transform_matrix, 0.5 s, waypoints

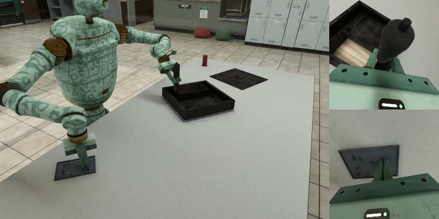R 479 -481 775, 0 0 -100, 59 81 0, 2. L 551 172 903, 71 -21 -68, -29 -96 0, 35. Base. Camera 1085 -910 1407, -43 75 -50, 87 49 0
right matrix: -0.808 0.589 0.003 0.479 0.589 0.808 -0.002 -0.481 -0.003 0.000 -1.000 0.775; gripper: 0.002
left matrix: 0.647 -0.289 0.706 0.551 -0.197 -0.957 -0.212 0.172 0.737 -0.002 -0.676 0.903; gripper: 0.035
base: 0.000 0.000 0.000

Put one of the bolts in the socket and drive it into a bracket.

right matrix: -0.807 0.590 0.003 0.478 0.590 0.807 -0.003 -0.480 -0.004 0.000 -1.000 0.774; gripper: 0.000
left matrix: 0.644 -0.290 0.708 0.550 -0.195 -0.957 -0.214 0.174 0.740 0.000 -0.673 0.901; gripper: 0.000
base: 0.000 0.000 -0.001
